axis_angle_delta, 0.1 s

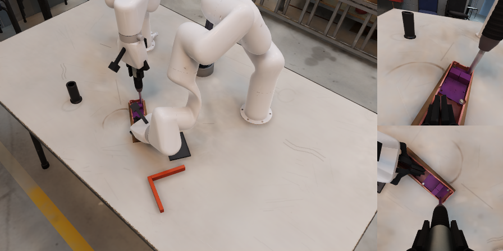R 342 -32 185, -1 0 -100, 9 -100 0, 30. L 422 46 35, -23 -86 -46, -97 17 16, 3. Camera 933 750 1001, -49 -43 -76, -67 74 1

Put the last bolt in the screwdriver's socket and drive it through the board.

right position: -0.2 -0.1 -0.7; rotation: 0.93 -0.36 -0.01 0.4; gripper: 0.0
left position: -0.2 0.1 -0.4; rotation: 0.81 0.59 0.06 0.7; gripper: 0.7
